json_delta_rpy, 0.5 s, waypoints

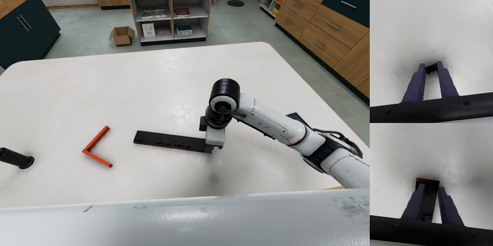R 360 -104 35, 0 0 -100, -98 19 0, 31. L 248 752 27, 28 13 -95, 40 -92 0, 25. Base. Camera 141 -4 519, 56 -3 -83, -5 -100 0

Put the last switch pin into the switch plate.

{"right": {"position": {"x": 6.6, "y": 6.2, "z": 37.2}, "rotation": {"roll": 12.9, "pitch": -2.5, "yaw": 10.4}, "grip": 0.26}, "left": {"position": {"x": -1.7, "y": -53.6, "z": 44.3}, "rotation": {"roll": -7.5, "pitch": 1.2, "yaw": 5.2}, "grip": 0.00}, "base": {"forward": -0.1, "left": 0.0, "turn_left": 0.0}}
